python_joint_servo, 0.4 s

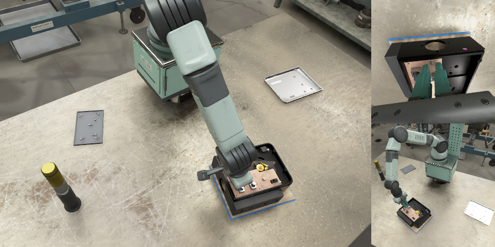R joints 37 58 29 96 -15 37 -87, 481 -113 88, -3 29 -96, -98 16 8, 12. Camera 662 -489 829, -46 40 -80, 57 82 8
arm.servo_j([0.645, 1.019, 0.504, 1.684, -0.256, 0.653, -1.519])
arm.gripper.move(0.012)

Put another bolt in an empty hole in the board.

arm.servo_j([0.642, 1.030, 0.499, 1.680, -0.260, 0.644, -1.519])
